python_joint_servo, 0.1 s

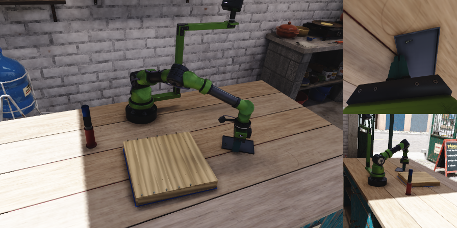R joints -10 62 50 74 -70 78 -12, 421 319 16, 0 -1 -100, -81 59 -1, 3. Camera 1088 -319 751, -76 35 -55, 39 92 5
arm.servo_j([-0.178, 1.080, 0.866, 1.290, -1.222, 1.354, -0.209])
arm.gripper.move(0.003)

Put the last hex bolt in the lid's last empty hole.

arm.servo_j([-0.204, 1.080, 0.857, 1.284, -1.204, 1.337, -0.068])
arm.gripper.move(0.000)
